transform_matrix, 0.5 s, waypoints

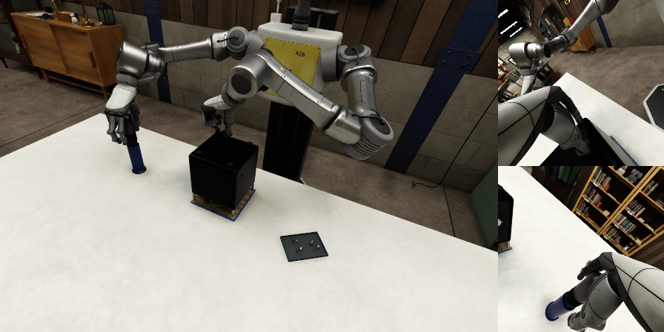R 634 -345 152, -1 0 -100, 98 18 -1, 65, tips 12 10 134, 26 91 136, 6 92 135, -11 44 71. L 541 -64 197, 0 0 -100, 26 97 0, 3, tips 17 -37 123, 19 -64 123, 7 -48 70, -11 -45 61. Base. Camera 1117 276 599, -73 -30 -62, -43 90 7
right matrix: -0.182 0.983 -0.006 0.634 0.983 0.182 -0.002 -0.345 0.000 -0.006 -1.000 0.152; gripper: 0.065; thumb: 0.012 0.010 0.134; index: 0.026 0.091 0.136; middle: 0.006 0.092 0.135; ring: -0.011 0.044 0.071
left matrix: -0.967 0.256 0.001 0.541 0.256 0.967 0.003 -0.064 0.000 0.003 -1.000 0.197; gripper: 0.003; thumb: 0.017 -0.037 0.123; index: 0.019 -0.064 0.123; middle: 0.007 -0.048 0.070; ring: -0.011 -0.045 0.061
base: 0.000 0.000 0.000

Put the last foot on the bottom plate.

right middle: 0.006 0.091 0.135
left matrix: -0.967 0.256 0.001 0.540 0.256 0.967 0.003 -0.065 0.000 0.003 -1.000 0.194; gripper: 0.005; thumb: 0.017 -0.036 0.123; index: 0.019 -0.066 0.124; ring: -0.011 -0.046 0.061
